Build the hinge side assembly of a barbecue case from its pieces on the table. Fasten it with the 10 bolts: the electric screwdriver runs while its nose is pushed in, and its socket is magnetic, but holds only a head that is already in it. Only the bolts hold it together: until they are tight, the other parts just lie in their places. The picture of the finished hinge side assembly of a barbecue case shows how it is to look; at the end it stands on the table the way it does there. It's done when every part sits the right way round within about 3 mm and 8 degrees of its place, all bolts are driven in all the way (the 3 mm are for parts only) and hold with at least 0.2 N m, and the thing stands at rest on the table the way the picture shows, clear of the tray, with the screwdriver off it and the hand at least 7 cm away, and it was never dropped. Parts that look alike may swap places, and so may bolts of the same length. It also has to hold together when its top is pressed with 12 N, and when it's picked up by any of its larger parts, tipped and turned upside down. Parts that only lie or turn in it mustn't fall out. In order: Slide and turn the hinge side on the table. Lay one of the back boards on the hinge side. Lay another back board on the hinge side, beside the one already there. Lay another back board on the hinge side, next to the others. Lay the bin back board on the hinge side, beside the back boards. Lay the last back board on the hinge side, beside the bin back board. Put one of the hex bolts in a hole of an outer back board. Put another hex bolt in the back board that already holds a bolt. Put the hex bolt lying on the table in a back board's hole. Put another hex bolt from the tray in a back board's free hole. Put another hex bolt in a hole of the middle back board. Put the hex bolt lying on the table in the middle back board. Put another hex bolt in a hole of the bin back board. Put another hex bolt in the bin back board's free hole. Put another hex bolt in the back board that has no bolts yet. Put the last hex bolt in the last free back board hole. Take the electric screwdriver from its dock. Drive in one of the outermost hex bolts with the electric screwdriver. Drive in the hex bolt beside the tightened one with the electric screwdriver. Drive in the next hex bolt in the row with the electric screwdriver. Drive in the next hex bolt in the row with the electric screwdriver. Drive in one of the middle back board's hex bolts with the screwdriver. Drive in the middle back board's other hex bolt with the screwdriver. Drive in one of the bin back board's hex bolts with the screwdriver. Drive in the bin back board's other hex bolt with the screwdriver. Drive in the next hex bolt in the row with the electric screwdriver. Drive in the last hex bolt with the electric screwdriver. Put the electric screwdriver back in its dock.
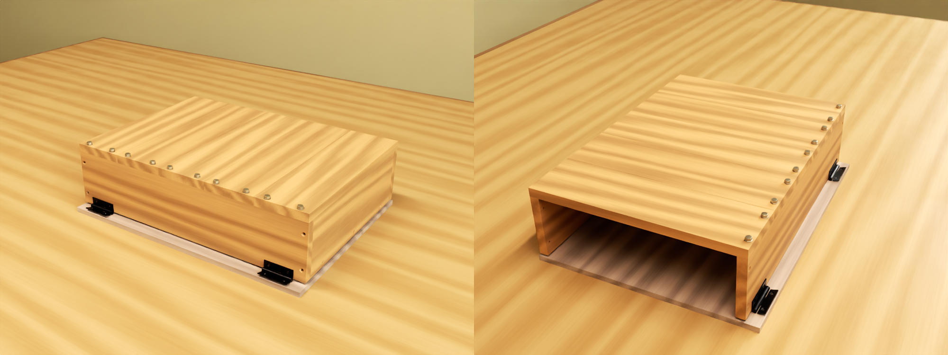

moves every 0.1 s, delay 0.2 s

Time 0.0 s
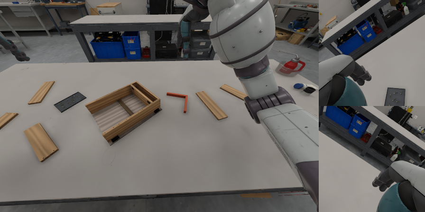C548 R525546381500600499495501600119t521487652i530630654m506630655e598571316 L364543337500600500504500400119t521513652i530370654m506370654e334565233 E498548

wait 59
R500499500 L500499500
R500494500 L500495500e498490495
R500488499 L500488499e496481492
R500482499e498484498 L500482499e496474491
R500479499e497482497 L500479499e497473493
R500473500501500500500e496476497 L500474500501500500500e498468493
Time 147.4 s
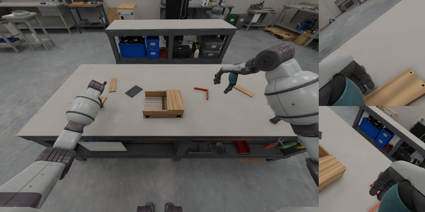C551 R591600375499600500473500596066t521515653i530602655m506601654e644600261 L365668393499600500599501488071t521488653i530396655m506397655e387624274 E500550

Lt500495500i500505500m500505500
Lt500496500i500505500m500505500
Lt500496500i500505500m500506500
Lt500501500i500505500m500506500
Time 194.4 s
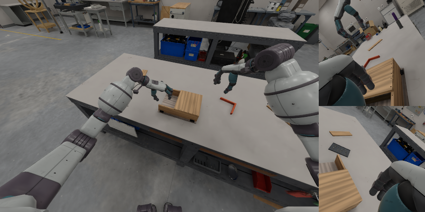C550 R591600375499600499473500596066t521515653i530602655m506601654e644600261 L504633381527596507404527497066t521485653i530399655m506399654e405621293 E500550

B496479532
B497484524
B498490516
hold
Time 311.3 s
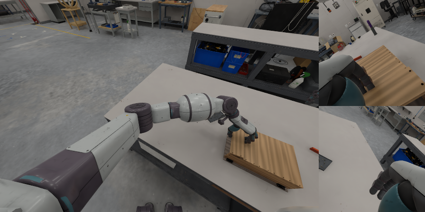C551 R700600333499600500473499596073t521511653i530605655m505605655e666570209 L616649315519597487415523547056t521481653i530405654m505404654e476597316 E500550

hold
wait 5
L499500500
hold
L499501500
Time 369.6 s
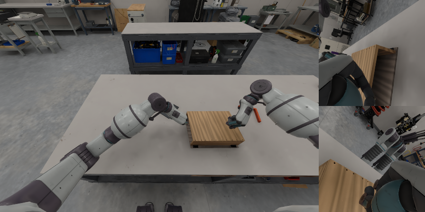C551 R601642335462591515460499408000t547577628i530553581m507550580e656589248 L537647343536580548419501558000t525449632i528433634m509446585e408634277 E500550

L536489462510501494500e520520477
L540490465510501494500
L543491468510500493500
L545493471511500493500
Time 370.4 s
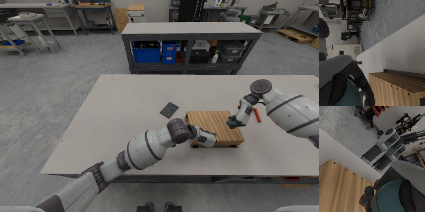C551 R601642335462591515460499408000t547577628i530553581m507550580e656589247 L570638317548556568419499558000t525449632i528433634m509446585e430648260 E500550

L553501486510500494500
L553502490509500494500e540505485
L553503493509500494500
L554505497508500494500
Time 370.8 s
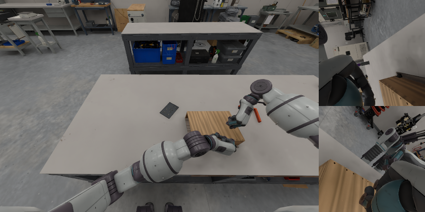C551 R601641335462591515460499408000t547577628i530553581m507550580e656589247 L592637310552542574419498558000t525449632i528433634m509446585e446651253 E500550

L552507500508501495500e531493515
L547509504507501496500e524488530
L539512508506501497500e518486534
L527517509e511487529
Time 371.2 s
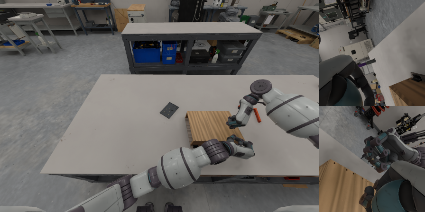C550 R601642335462591515460499408000t547577628i530553581m507550580e655589248 L613638310555529578419497558000t525449632i528433634m509446585e460650256 E500550

L517519510502501499500e505489525
L508518509e500491520
L504515507500500500500e499494515
L502510504
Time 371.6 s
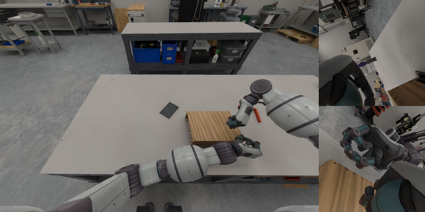C551 R601642335462591515460499408000t547577628i530553581m507550580e655589247 L624644313556524579419496558000t525449632i528433634m509446585e464645265 E500550

L501506502e498496509
L500502501
hold
hold
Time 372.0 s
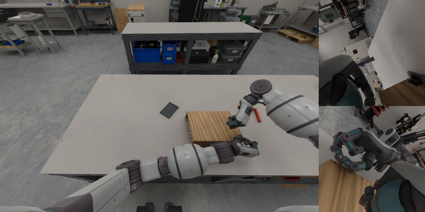C551 R601642335462591515460499408000t547577628i530553581m507550580e656589247 L625648314556524579419497558000t525449632i528433634m509446585e463644268 E500550

hold
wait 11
L500501500
L499503500e498499504
L499504499
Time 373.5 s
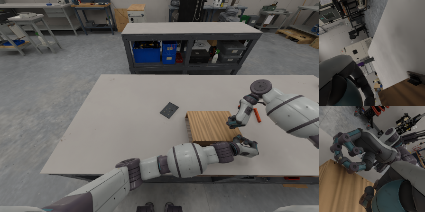C551 R601642335462591515460499408000t547577628i530553581m507550580e656589247 L624648315556524579419497558000t525449632i528433634m509446585e463644268 E500550

L499504500e497497508
L500502500
L500501501
hold
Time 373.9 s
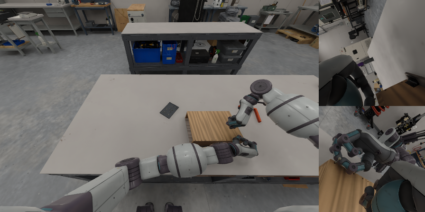C551 R601641335462591515460499408000t547577628i530553581m507550580e656589247 L624649314556524579419496558000t525449632i528433634m509446585e462643271 E500550

hold
hold
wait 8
Le499497505
hold
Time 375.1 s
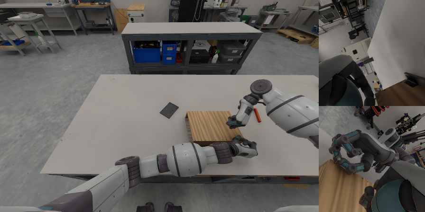C551 R601642335462591515460499408000t547577628i530553581m507550580e656589247 L624649314556524579419497558000t525449632i528433634m509446585e462643271 E500550

hold
hold
hold
hold
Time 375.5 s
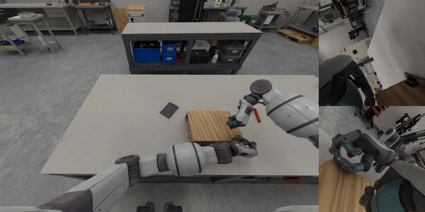C551 R601642335462591515460499408000t547577628i530553581m507550580e656589247 L624650314556524579419497558000t525449632i528433634m509446585e462642272 E500550

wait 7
L500501500e499498504
L500502500
L500502500
hold
hold
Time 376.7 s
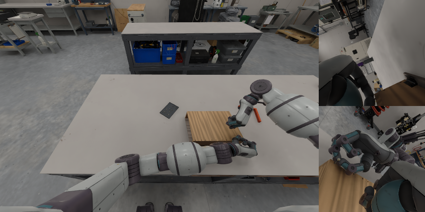C551 R601642335462591515460499408000t547577628i530553581m507550580e656589247 L624650314556524579419497558000t525449632i528433634m509446585e462642273 E500550

L500500500
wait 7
Le499498505
hold
Le499496507
hold
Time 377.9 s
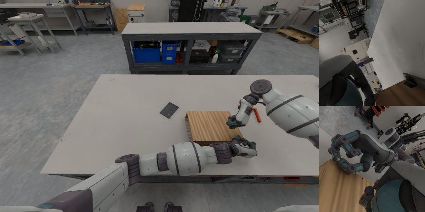C550 R601642335462591515460499408000t547577628i530553581m507550580e656589247 L624650315556524579419497558000t525449632i528433634m509446585e461641274 E500550

hold
hold
hold
hold
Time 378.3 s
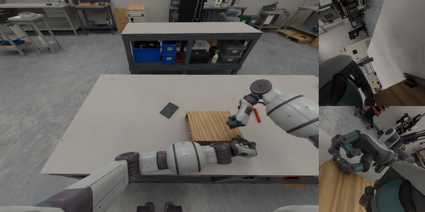C551 R601642335462591515460499408000t547577628i530553581m507550580e656589247 L624650314556524579419497558000t525449632i528433634m509446585e461641275 E500550

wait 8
Lt500501500i500499500
hold
Lt500502500i500498500
Lt500506501i499495501m500500504
Lt499506501i499495501m500500505
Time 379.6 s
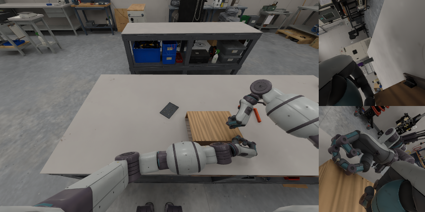C551 R601642335462591515460499408000t547577628i530553581m507550580e656589247 L624650314556524579419497558000t525450632i528432634m509446585e461641275 E500550

Lt499505501m500500506
Li500498500
Lt500502500m499500503
Lt500501500
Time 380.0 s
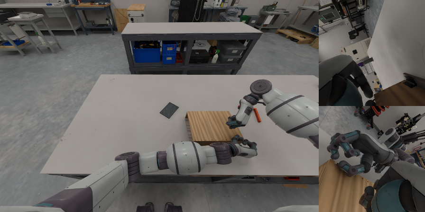C551 R601642335462591515460499408000t547577628i530553581m507550580e656589247 L624650314556524579419497558000t524456633i527427635m509446591e461641275 E500550

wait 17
L499499498
L498498496e496498506
L496494494e494495512
L494489493e492493514
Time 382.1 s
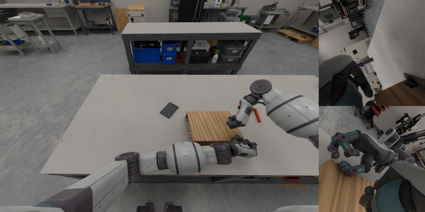C551 R601642335462591515460499408000t547577628i530553581m507550580e656589247 L624650314556525579419497558001t524457633i527426635m508446593e461641276 E500550

L492483491
L489478492499499500500t500499500i500501500
L482479492496497499500t500498499i500502499m500500499
L473483493494494498500m501500497
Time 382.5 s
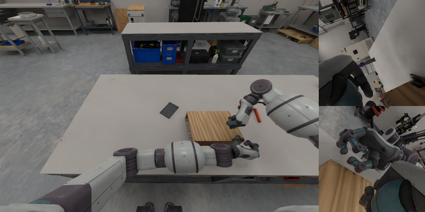C551 R601642335462591515460499408000t547577628i530553581m507550580e656589247 L621644310555525579418497558000t524457633i527426635m508446593e457639280 E500550

L461491495492490496500m501501496
L453496497490488495500t500499500m500500496
L449501500488486495500m500500497
L450501504488485495500m500499497
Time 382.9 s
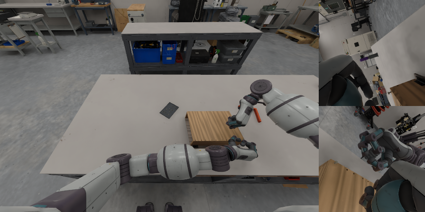C551 R601642335462591515460499408000t547577628i530553581m507550580e656589247 L606639308547532582413507548000t524455632i527428634m509447589e448645269 E500550

L452502508488485495500t500501501i500499501m500500503
L454502511488485495500m500500503
L456504513488485496500
L458504514488485496500m500499503
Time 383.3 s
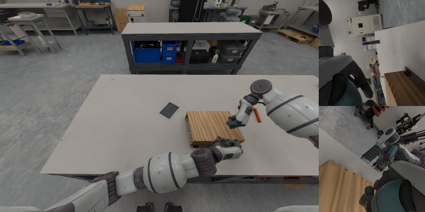C550 R601642335462591515460499408000t547577628i530553581m507550580e656589247 L585640311534544583406520528000t524455633i527427635m509446590e437652251 E500550

L459505516488485495500
L460505519487484495500
L461506521487484495500
L463505523488485496500
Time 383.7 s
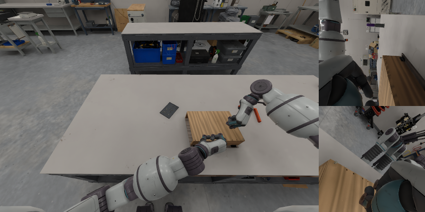C551 R601642335462591515460499408000t547577628i530553581m507550580e656589247 L568643317521557579405529504000t524456633i527427635m509445592e432654237 E500550

L464506524488485496500
L466505526488485495500
L468506528487485495500
L469507530487485496500e506501499
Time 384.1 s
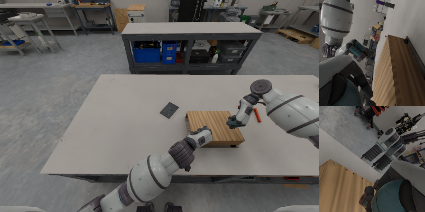C551 R601642335462591515460499408000t547577628i530553581m507550580e656589247 L553645326510569571408535480000t524456633i527427635m509445592e432655230 E500550

L470507532487485496500e498498515
L472507533488485496500e490495530
L474507536488485496500e485492539
L475508538487485495500e487490540
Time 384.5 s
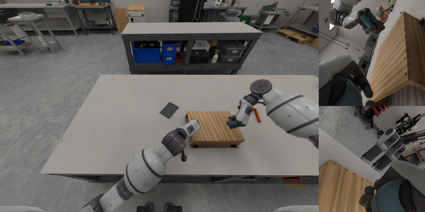C550 R601642335462591515460499408000t547577628i530553581m507550580e656589248 L540648338502581559418535455000t524456633i527427635m509445592e431655235 E500550

L477508540487486495500e487488542
L478510540487486495500e492489538
L479510543487486496500e499490534
L480510545487486495500e500487536
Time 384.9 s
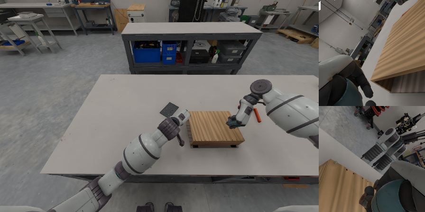C551 R601642335462591515460499408000t547577628i530553581m507550580e656589247 L530652353498590543431530434000t524456633i527427635m509445592e425650251 E500550

L482510547488486495500e500485539
L483511549488486496500e498481543
L487511550487486496500e504480543
L489509553488486495500e504476546
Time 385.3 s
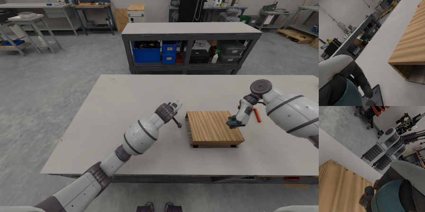C551 R601642335462591515460499408000t547577628i530553581m507550580e656589247 L523658371497597525448520417000t524456633i527427635m509445592e426644267 E500550

L493511552489487495500
L494509549491489496500e517483533
L498507536493492497500
L499504524496495498500
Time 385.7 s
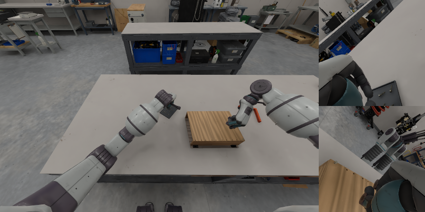C551 R601642335462591515460499408000t547577628i530553581m507550580e656589247 L519662391500600508465508407000t524456633i527427635m509445592e430636283 E500550

L500502511
L499500504500499500500
hold
L500501499
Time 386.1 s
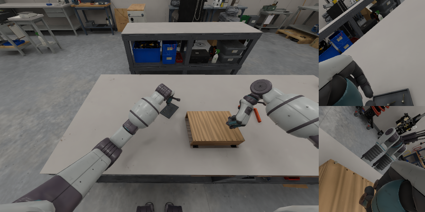C551 R601642335462591515460499408000t547577628i530553581m507550580e656589247 L519663398502600504470504405000t524456633i527427635m509445592e434633287 E500550

hold
hold
hold
hold
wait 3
